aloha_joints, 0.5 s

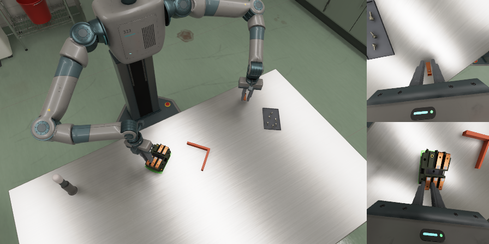R joints 58 48 -78 118 -123 76 -59, 550 -196 78, 21 15 -97, 76 60 25, 19. L joints 38 75 -64 109 -111 70 -2, 445 493 22, 0 0 -100, -59 -81 0, 23. Torso joints 753. Base. Camera 1089 -296 1293, -46 25 -85, 48 88 0
[0.657, 1.309, -1.123, 1.901, -1.930, 1.221, -0.027, 0.18, 1.018, 0.835, -1.368, 2.053, -2.140, 1.330, -1.029, 0.15, 0.753, 0.000, 0.000, 0.000]

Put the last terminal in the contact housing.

[0.647, 1.294, -1.130, 1.887, -1.951, 1.213, -0.026, 0.13, 1.018, 0.835, -1.368, 2.053, -2.140, 1.330, -1.029, 0.15, 0.753, 0.000, 0.000, 0.000]
